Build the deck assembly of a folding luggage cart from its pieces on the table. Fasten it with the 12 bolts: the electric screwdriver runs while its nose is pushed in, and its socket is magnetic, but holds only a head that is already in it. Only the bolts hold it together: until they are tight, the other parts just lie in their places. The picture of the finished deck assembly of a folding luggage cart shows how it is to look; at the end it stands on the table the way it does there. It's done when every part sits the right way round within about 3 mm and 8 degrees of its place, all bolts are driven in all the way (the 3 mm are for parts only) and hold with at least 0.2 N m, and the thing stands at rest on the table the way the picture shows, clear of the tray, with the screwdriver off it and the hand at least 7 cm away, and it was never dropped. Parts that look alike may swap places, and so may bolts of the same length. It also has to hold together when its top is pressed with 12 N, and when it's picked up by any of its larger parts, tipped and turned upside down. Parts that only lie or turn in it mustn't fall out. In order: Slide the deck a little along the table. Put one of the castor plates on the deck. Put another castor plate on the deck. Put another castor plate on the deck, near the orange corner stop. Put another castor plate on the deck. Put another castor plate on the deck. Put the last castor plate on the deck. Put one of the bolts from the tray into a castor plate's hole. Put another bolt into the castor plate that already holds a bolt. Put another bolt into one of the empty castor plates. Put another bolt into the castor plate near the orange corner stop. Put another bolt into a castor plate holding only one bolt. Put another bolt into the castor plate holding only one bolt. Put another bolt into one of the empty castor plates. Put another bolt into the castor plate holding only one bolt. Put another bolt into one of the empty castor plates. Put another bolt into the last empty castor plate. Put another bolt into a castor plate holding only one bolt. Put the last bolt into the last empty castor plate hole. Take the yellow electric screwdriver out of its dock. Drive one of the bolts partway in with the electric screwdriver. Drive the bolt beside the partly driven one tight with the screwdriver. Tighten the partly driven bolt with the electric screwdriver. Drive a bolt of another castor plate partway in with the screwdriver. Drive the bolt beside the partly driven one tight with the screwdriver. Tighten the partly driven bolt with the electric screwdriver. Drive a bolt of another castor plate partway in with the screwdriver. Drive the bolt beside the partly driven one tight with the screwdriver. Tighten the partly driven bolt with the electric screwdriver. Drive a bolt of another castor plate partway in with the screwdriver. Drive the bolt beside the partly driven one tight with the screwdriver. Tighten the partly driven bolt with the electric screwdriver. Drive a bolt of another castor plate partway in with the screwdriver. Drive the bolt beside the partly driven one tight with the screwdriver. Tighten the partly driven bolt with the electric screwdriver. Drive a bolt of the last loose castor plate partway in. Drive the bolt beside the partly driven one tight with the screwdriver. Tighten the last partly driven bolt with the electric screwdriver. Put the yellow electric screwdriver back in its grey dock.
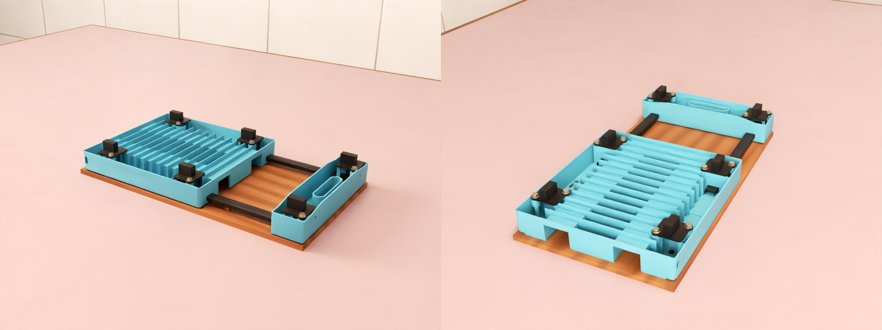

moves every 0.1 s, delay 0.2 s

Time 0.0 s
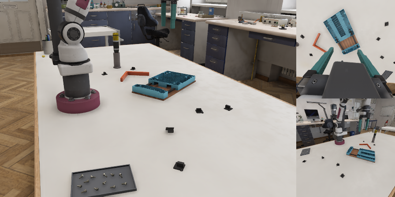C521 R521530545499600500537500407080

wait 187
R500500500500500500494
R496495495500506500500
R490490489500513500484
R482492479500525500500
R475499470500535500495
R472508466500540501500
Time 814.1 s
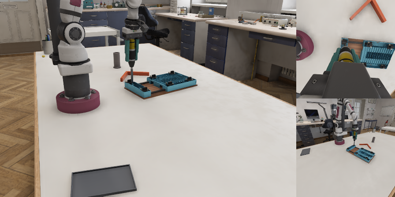C521 R481567543495600508582499557034

hold
R500501499
R500499499
R500498500
R500499500
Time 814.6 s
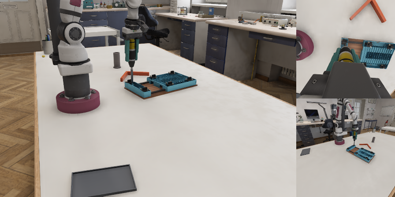C521 R481566543495599509582499557034

hold
hold
hold
hold
hold
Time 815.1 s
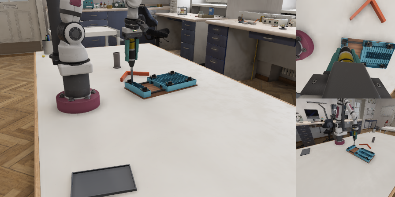C521 R481566543495600509582499557034

hold
hold
hold
hold
hold
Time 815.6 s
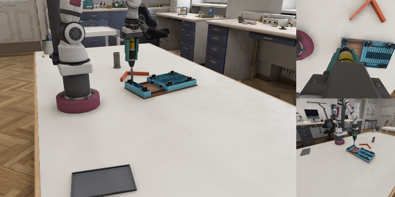C521 R481566543495600508582499557034

hold
hold
hold
hold
hold
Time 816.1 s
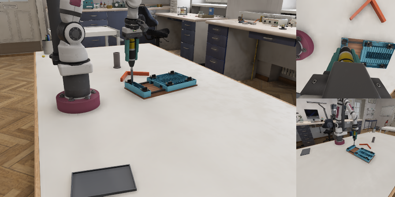C521 R481566543495600508582499557034

hold
hold
hold
hold
hold
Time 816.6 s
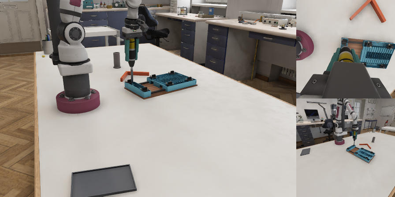C521 R481566543495600508582499557034

hold
hold
hold
hold
hold
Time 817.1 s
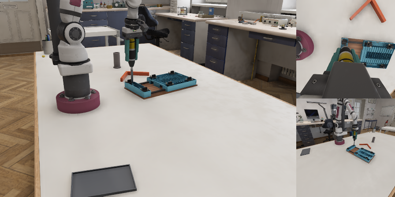C521 R481566543495600508582499557034

hold
hold
hold
hold
hold
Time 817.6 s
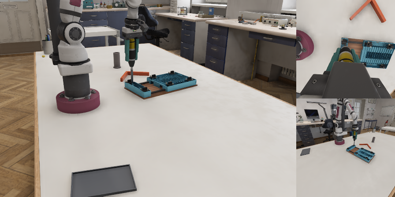C521 R481566543495600508582499557034

hold
hold
hold
hold
hold
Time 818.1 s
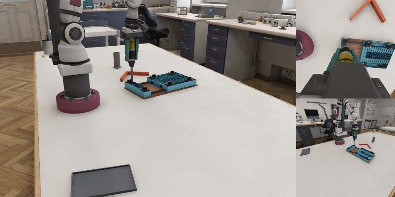C521 R481566543495600508582499557034

hold
hold
hold
R502500501498500502500
R505501503496500505500
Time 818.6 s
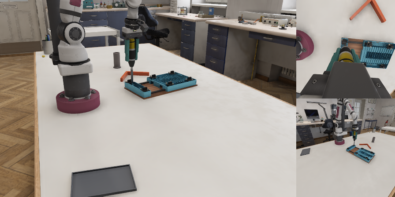C521 R481566543495600508582499557034

R508502505495500507500
R508502505495500507500
R508503505495500506500
R507503505495500506500
R508503505496500506500
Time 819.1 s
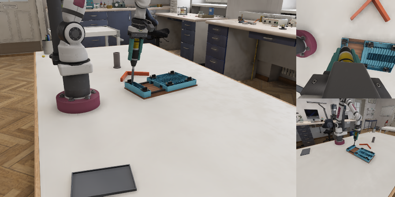C521 R484566545484599501582513556034

R507503505496500505500
R507503505497500504500
R507503504497500504500
R507503504497500504500
R507504505497500504500
